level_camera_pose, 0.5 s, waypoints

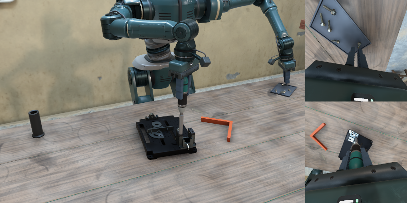R 100 418 878, 0 100 0, -61 0 -79, 30. L 722 619 1459, 22 98 -2, 4 1 100, 10. Base. Camera 655, 0 45 89, 100 0 0
R525604470500600500439500421030 L681655615522598498504501600010 B500500500

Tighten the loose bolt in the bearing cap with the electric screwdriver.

R524603474500600500439500421000
